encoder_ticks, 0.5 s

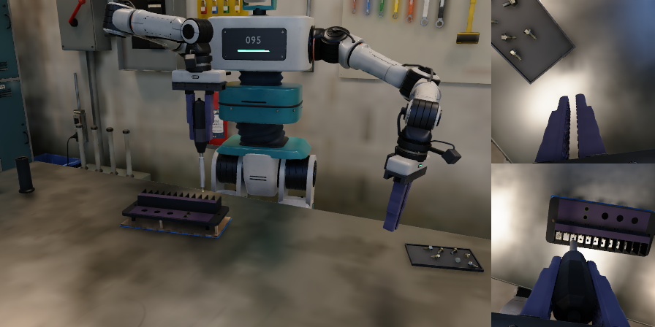R joints 105 22 -101 96 -77 83 71, 449 -63 241, 0 1 -100, 1 -100 -1, 33. L joints 55 55 -56 68 -101 85 71, 514 422 76, 1 -15 -99, 90 -44 7, 9. Torso joints 395. Base. Camera 1460 332 495, -92 -25 -29, -26 97 0
3241,2303,894,3139,1175,2992,2854,33,2673,2669,1406,2823,898,3011,2860,9,395,0,0,2048

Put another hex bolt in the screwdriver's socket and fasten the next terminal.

3242,2303,895,3140,1176,2993,2855,0,2699,2649,1398,2696,818,3004,3139,10,395,0,0,2048
